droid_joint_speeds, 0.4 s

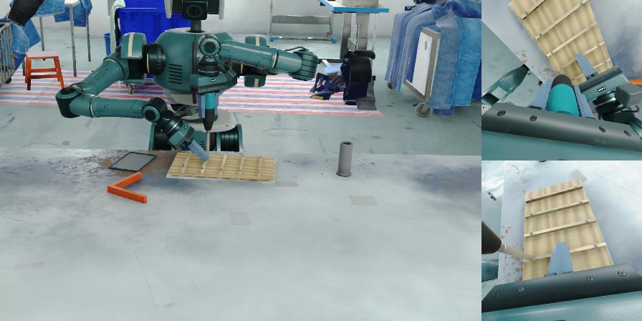R joints 70 33 -79 105 -92 49 -19, 443 44 40, 7 73 -68, 99 -10 0, 0. L joints 99 25 -79 108 -77 102 124, 379 51 162, 0 0 -100, 63 -78 0, 38. Torso joints 242. Base. Camera 2244 73 705, -94 4 -35, 3 100 3

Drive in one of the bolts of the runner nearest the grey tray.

[-0.01, 0.00, 0.00, 0.00, -0.01, -0.01, 0.00, 1.00, 0.13, 0.00, -0.07, -0.03, 0.10, -0.04, -0.02, 0.75, 0.004, 0.000, 0.000, 0.000]
